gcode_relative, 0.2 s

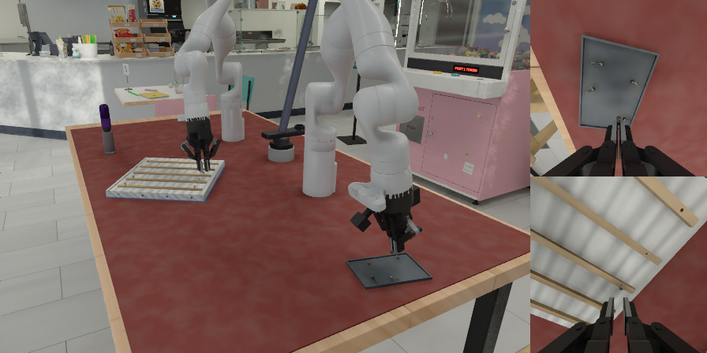R 349 110 68, 0 21 -98, -100 0 0, 12. L 148 739 61, -28 -3 -96, -4 -100 4, 2. Camera 730 1250 489, -44 -82 -36, -88 47 0

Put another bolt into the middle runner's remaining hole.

T1 G91 G1 X10.3 Y24.8 Z17.1 A3.8 B0.3 C-0.1 S12.2
T2 G91 G1 X26.0 Y-31.1 Z8.2 A-5.8 B-2.2 C-6.6 S0.0
